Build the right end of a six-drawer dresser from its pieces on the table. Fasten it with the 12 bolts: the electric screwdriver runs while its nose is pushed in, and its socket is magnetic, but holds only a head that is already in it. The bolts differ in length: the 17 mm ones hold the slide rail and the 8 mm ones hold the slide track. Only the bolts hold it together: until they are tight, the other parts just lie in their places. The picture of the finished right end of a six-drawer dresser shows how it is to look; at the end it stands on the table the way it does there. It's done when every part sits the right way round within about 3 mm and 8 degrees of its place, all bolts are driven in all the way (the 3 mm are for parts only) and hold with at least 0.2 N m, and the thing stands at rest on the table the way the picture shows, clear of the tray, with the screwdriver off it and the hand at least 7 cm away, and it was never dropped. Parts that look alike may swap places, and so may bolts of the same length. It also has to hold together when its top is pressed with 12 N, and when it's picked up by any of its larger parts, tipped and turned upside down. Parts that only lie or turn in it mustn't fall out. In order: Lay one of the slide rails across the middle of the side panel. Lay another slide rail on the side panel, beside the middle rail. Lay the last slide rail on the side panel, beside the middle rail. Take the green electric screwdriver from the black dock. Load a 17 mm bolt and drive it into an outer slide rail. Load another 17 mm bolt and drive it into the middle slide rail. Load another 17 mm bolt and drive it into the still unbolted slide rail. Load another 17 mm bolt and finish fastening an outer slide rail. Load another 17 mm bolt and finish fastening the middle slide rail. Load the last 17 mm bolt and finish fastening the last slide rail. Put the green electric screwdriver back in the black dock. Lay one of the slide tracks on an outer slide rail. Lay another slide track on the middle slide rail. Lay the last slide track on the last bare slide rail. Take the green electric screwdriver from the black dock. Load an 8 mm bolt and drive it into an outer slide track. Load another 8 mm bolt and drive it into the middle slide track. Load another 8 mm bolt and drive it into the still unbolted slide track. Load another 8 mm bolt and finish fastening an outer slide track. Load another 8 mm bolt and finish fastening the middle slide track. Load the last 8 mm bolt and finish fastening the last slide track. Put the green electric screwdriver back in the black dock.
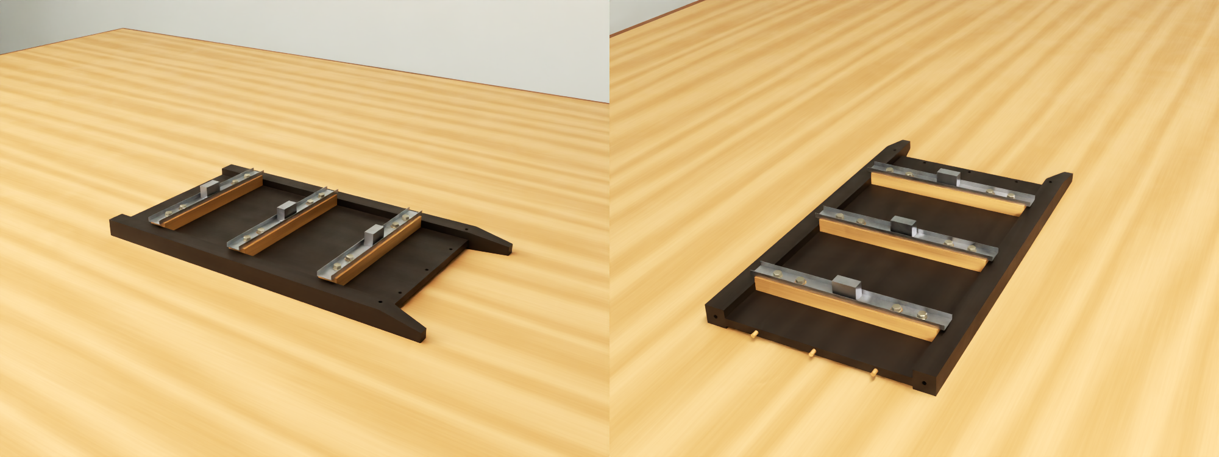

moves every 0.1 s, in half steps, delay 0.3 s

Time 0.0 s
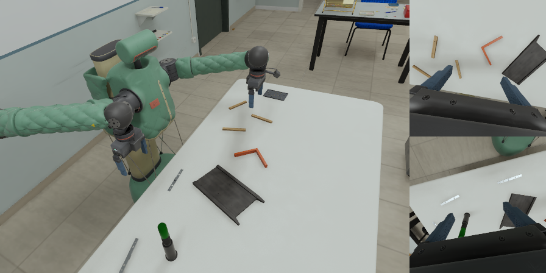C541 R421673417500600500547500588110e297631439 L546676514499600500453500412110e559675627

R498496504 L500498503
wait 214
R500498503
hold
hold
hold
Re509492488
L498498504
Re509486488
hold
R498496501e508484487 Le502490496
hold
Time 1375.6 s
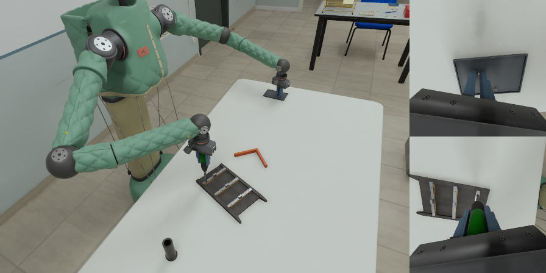C541 R482716454500600500412500547031e364655408 L608751637500600500434500575011e519671723

L490474493
L479474485500500500495
L473478480
R497508500 L476484481
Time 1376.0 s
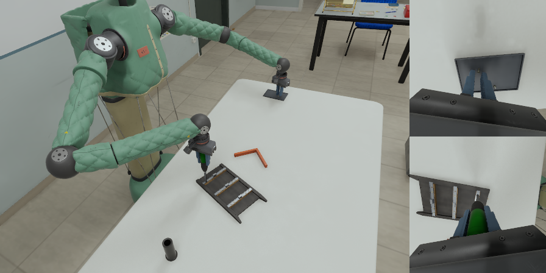C541 R482716454500600500412500547031e364655408 L608748636500600501434500575014e519670724

L482490486
L490496493
hold
hold
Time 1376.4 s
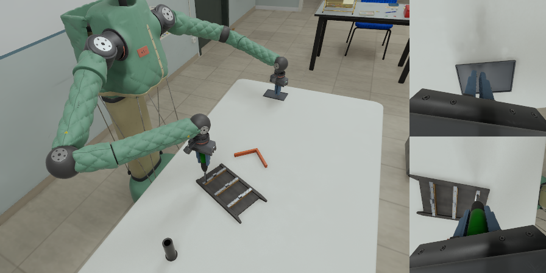C541 R482716454500600500412500547031e364655408 L603745633500600501434500575008e519669725

L499496498
hold
R497506500
hold
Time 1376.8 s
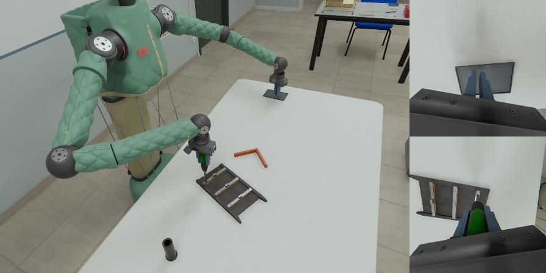C541 R482716454500600500412500547031e364656408 L603745632500600500434500575008e519669725

hold
hold
hold
hold
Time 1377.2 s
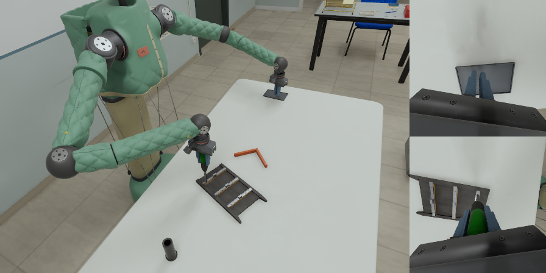C541 R482716454500600501412500547031e364656408 L603745632500600500434500575008e519669725

hold
hold
hold
hold
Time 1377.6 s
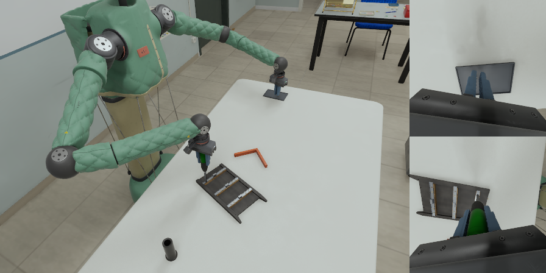C541 R482716454500600501412500547031e364655408 L603745632500600500434500575008e519669725

hold
hold
hold
hold
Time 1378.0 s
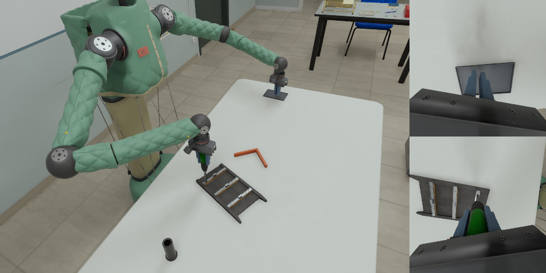C541 R482716454500600501412500547031e364655408 L603745632500600500434500575008e519669725

hold
hold
hold
hold
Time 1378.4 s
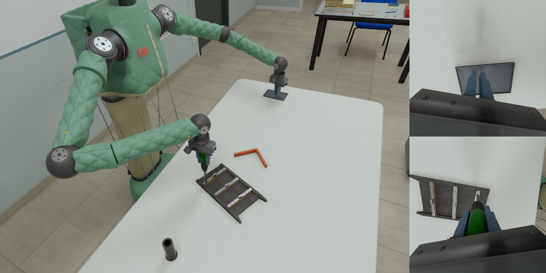C541 R482716454500600501412500547031e364655408 L603745632500600500434500575008e519669725

hold
hold
hold
L498500501
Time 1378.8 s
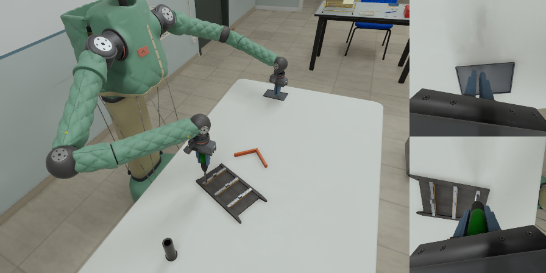C541 R482716454500600501412500547031e364655408 L603745632500600500434500575008e519669725

L502508503499500498500
L505516506
L505518506
L505516506
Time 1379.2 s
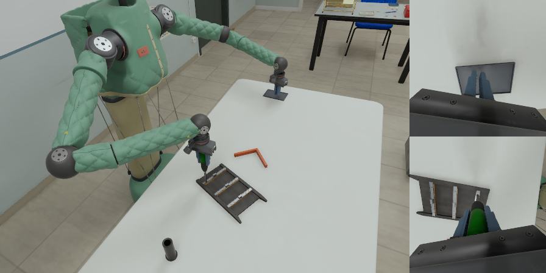C541 R482716454500600501412500547031e364655408 L603745632500600500434500575008e519669725

L502512503
L498508501
L497506500
L497504500
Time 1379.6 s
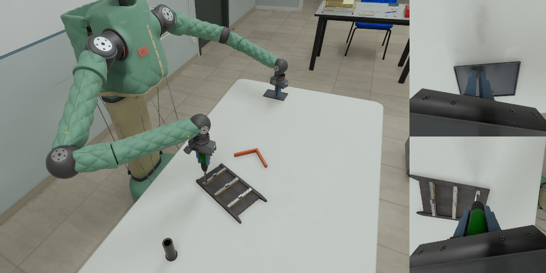C541 R482716454500600501412500547031e364655408 L605750634500600500434500575008e518671724

hold
L498498501
hold
hold
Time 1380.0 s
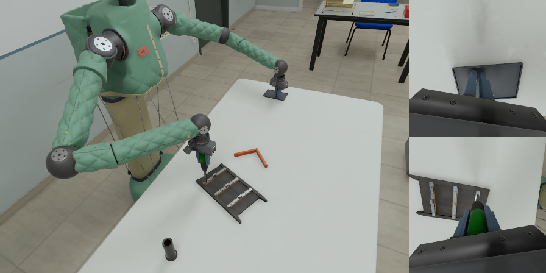C541 R482716454500600501412500547031e364655408 L604751634500600500434500576008e518672724

hold
hold
hold
hold
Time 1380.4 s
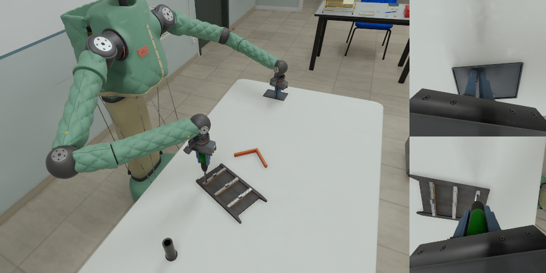C541 R482716454500600501412500547031e364655408 L604752634501600500434500576008e518672724

hold
hold
hold
hold
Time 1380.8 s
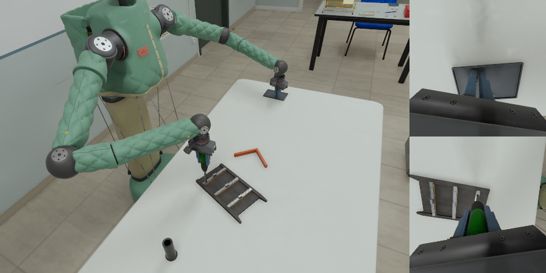C541 R482716454500600501412500547031e364655408 L604752634501600500434500575008e518672724

hold
hold
hold
hold
